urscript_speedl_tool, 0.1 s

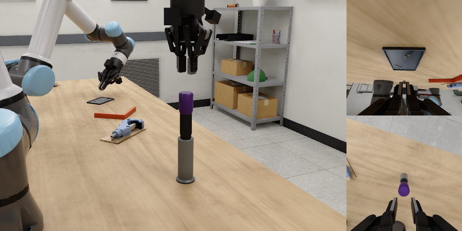R 31 107 781, 0 100 0, 64 0 -77, 28. L -336 328 1605, -36 63 -69, 89 3 -45, 6. Camera 1163, 0 29 96, 100 0 0

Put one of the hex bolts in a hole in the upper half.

speedl(in_tool([0.000, 0.000, 0.000, 0.00, 0.00, 0.00]), a=5) # right
rq_move(170) # right
speedl(in_tool([-0.146, 0.135, 0.052, -0.08, 0.63, 0.12]), a=5) # left
rq_move(255) # left
